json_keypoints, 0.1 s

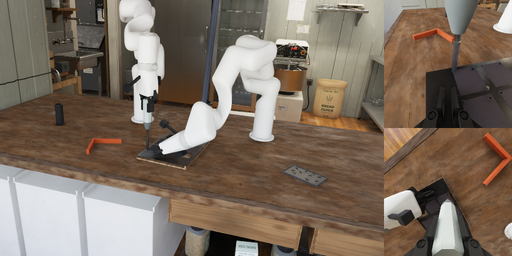R 457 -133 218, 0 1 -100, -55 -84 -1, 34. L 495 -62 42, -25 -80 -54, -95 30 0, 12. Camera 1652 373 604, -91 -24 -35, -27 96 5
{"right": {"points": [457.3, -134.1, 337.9, 471.8, -110.8, 218.0, 442.4, -155.6, 217.7]}, "left": {"points": [524.9, 34.5, 106.9, 479.2, -56.9, 42.0, 509.9, -66.6, 42.0]}}

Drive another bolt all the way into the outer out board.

{"right": {"points": [457.0, -133.9, 336.4, 462.5, -124.9, 216.4, 451.5, -141.6, 216.3]}, "left": {"points": [524.3, 34.4, 103.5, 479.0, -56.8, 38.0, 509.6, -66.4, 38.1]}}
